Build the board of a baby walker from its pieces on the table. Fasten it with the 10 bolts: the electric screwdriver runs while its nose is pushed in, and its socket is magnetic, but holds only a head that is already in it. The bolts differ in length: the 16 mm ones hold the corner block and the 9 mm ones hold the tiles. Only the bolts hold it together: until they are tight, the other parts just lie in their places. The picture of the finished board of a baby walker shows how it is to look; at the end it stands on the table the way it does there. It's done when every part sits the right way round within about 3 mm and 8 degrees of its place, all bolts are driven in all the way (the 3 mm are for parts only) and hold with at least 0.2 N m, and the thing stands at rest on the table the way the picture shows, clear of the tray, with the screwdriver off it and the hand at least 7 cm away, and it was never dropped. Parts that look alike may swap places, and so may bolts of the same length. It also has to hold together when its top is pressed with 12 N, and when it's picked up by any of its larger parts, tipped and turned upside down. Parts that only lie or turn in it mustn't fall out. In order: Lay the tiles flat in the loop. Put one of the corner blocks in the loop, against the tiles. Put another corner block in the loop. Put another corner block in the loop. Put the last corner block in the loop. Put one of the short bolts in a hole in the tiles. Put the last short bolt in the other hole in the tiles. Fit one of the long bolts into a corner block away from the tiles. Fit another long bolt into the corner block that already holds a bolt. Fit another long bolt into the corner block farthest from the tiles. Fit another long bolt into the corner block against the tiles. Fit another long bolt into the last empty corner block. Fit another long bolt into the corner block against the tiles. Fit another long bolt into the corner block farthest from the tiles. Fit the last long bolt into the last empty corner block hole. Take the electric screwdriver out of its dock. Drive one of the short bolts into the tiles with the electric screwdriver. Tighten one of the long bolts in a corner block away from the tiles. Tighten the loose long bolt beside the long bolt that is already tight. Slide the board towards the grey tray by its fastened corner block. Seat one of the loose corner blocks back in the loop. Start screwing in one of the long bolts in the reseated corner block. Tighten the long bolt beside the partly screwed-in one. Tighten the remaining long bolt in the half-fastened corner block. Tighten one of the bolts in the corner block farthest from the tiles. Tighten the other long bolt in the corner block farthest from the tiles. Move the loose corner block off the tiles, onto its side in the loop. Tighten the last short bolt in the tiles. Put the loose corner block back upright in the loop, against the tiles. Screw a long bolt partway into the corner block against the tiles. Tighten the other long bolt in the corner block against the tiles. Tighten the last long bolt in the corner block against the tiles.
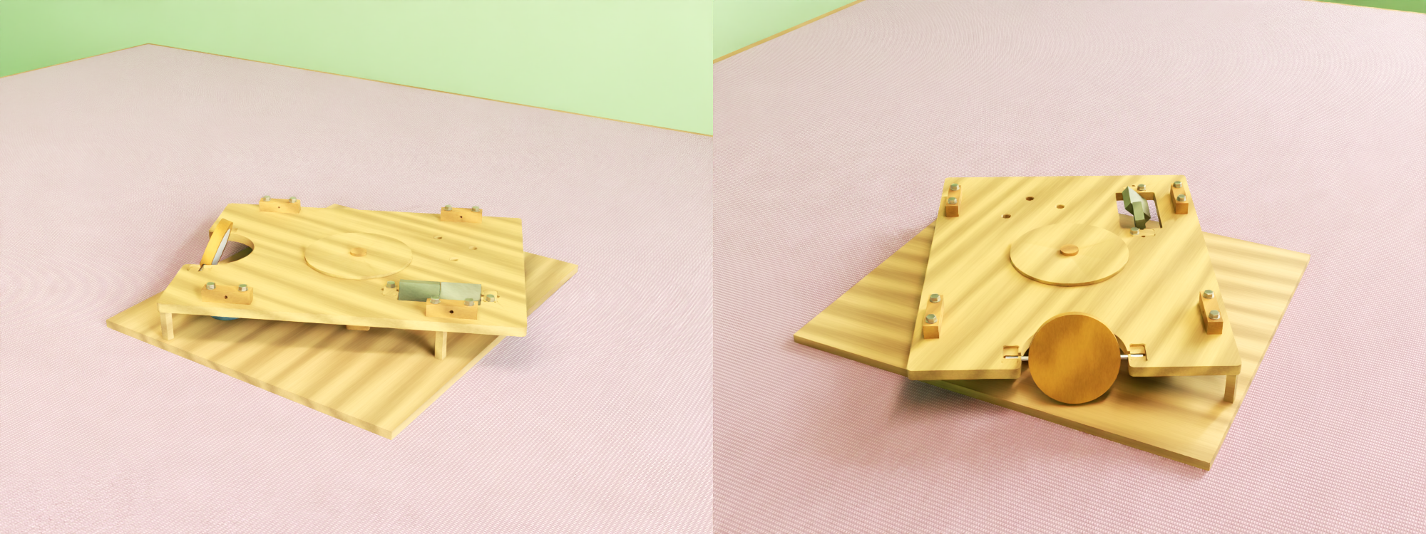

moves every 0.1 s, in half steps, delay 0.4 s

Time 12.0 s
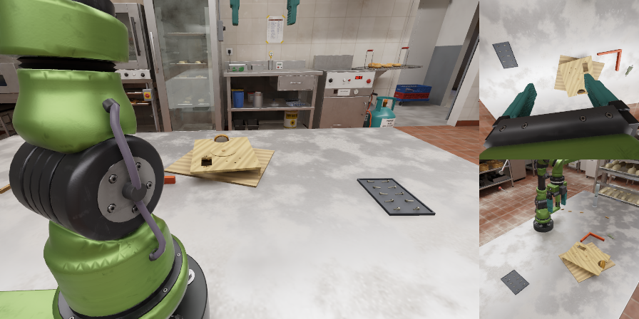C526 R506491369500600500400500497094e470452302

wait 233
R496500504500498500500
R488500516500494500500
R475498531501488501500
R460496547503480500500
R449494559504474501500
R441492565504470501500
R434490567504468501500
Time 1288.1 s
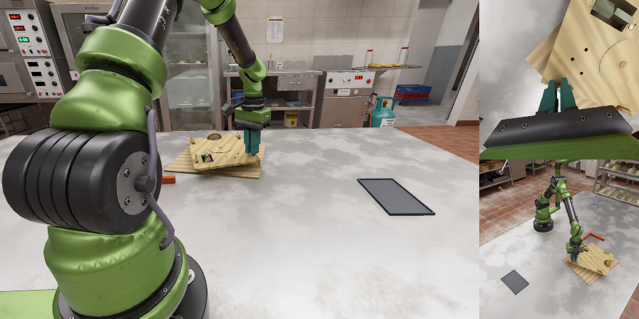C526 R504571401500600500419500558011e475472342

R503500500499422499500
R504498501500424500500
R506498503500424500500
R504500501500422500500
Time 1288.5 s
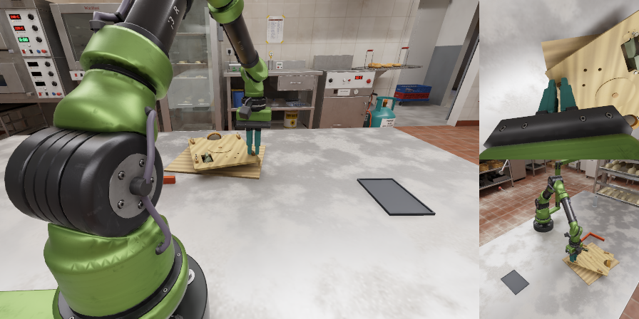C526 R505571401500600500400500505011e480471340

R503500503500422500500
R503500503500422500500
R502500504500422500500
R502500504500424500500
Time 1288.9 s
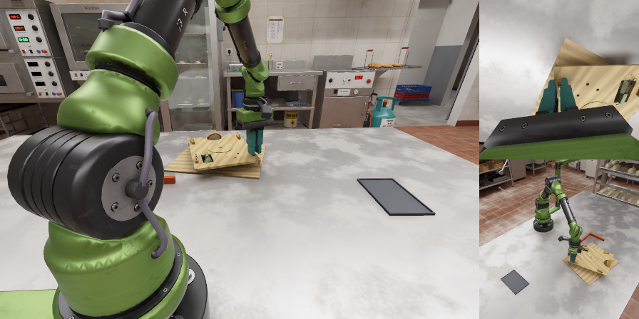C526 R505571401501600500413501450011e484472339

R502500504500424500500
R500500503500422500500
R500500503500422500500
R500500506499422499500
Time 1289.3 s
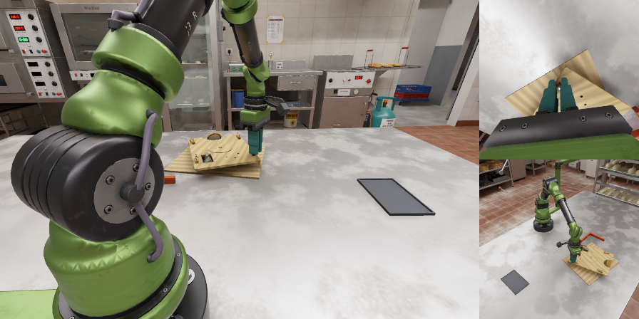C526 R506571402500600500454500411011e488472338

R499500504500422500500
R497500503500426500500
R499500501500440500500
R497500503500458500500
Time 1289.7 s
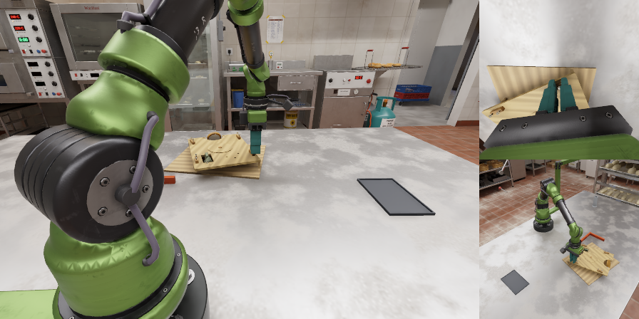C526 R506571402500600500503500400011e492473337

R499500501500478500500
R500500500
hold
hold
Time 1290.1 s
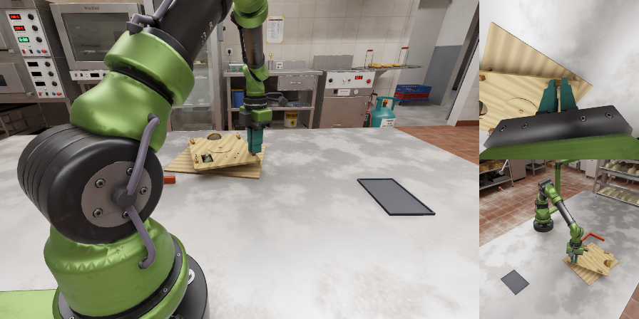C526 R506571403500600500558500419011e495475336

hold
hold
hold
hold
hold
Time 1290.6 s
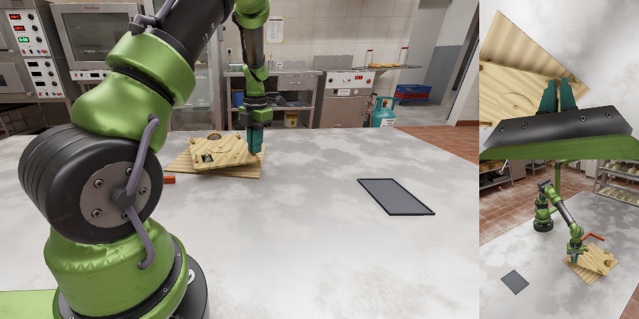C526 R506571403500600500566500425011e495475336

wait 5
R500500500500500500497
R500500500500500500508
hold
hold
R500500500500500500497
R500500500500500500497
hold
hold
hold
